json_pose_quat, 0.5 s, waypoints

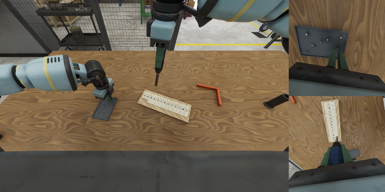R 487 -53 1065, 0 0 -100, -96 30 0, 28. L 513 205 788, 0 0 -100, 96 -29 0, 8. Base. Head 0 55. Camera 198 0 1266, 57 0 -82, 0 -100 0
{"right": {"position": [0.487, -0.053, 1.065], "rotation": [0.002, -0.594, 0.805, -0.001], "gripper": 0.028}, "left": {"position": [0.513, 0.205, 0.788], "rotation": [0.001, -0.804, -0.594, 0.001], "gripper": 0.008}, "base": [0.000, 0.000, 0.000], "head": [-0.001, 0.959]}

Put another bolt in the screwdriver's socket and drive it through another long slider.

{"right": {"position": [0.487, -0.053, 1.066], "gripper": 0.000}, "left": {"position": [0.512, 0.206, 0.775], "gripper": 0.018}}
